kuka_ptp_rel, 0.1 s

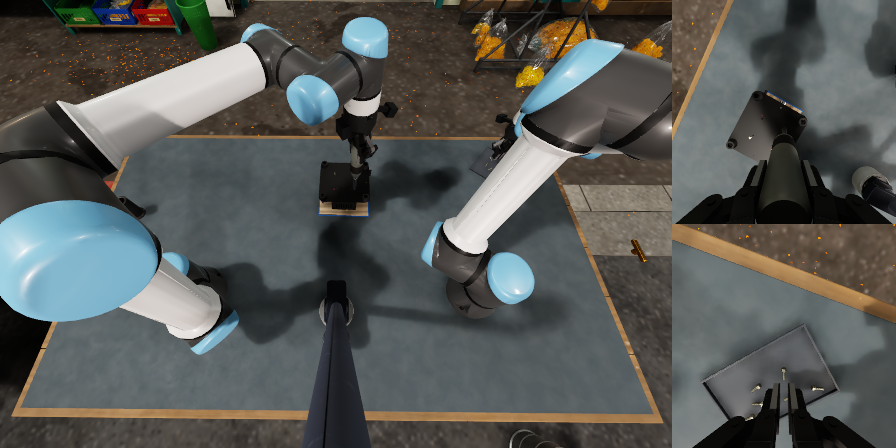R joints -35 21 112 133 90 126, 577 -614 50, 0 0 -100, 34 -94 -1, 8. L joints 43 7 90 98 90 -19, 368 -52 300, 1 -2 -100, -88 -47 0, 36. Camera -99 1 842, 43 0 -90, 1 -100 0

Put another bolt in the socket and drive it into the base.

R: GRIP(9.0)
L: PTP_REL {A1 0.01, A2 0.03, A3 0.05, A4 0.08, A5 0.00, A6 0.01}
L: GRIP(26.6)
